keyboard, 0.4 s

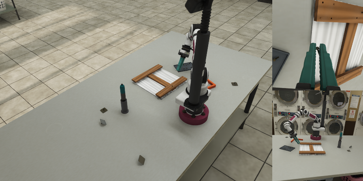R 263 916 1376, -36 84 -40, -61 -53 -58, 6. Camera 975, -3 62 78, 100 5 0

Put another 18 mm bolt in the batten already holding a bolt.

> a21 r5 s42 k18 e21 l10 x6
